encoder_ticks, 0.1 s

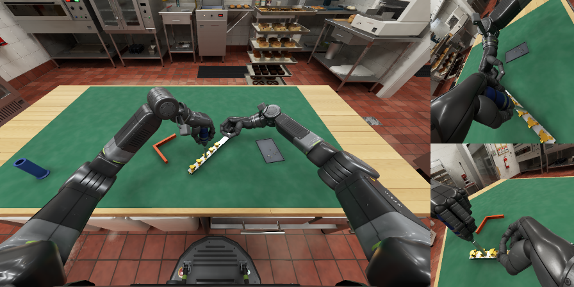R joints 64 26 -63 58 126 -63 -13, 544 -35 121, -55 65 -53, 76 65 2, 0, tips 17 43 106, 20 51 108, 7 44 66, -10 42 58, -22 41 53. L joints 57 25 -43 103 61 -84 -5, 491 45 165, 3 0 -100, -50 87 -1, 24, tips 19 -26 124, 23 -67 125, 6 -64 125, -10 -43 56, -22 -42 50. Torso joints 262. Base. Head 0 46. Camera 107 0 587, 65 0 -76, 0 -100 0
2781,2349,1335,2709,3477,1326,1904,0,17,43,106,20,51,108,7,44,66,-10,42,58,-22,41,53,2697,2333,1557,3224,2743,1095,1995,24,19,-26,124,23,-67,125,6,-64,125,-10,-43,56,-22,-42,50,262,0,0,2048,2048,2567

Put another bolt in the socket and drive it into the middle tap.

2746,2301,1369,2642,3539,1293,1903,0,19,55,99,22,40,100,7,44,65,-10,42,58,-21,41,53,2698,2333,1558,3225,2744,1094,1996,10,20,-60,111,21,-50,119,6,-49,118,-11,-43,56,-22,-42,50,262,0,0,2048,2048,2568
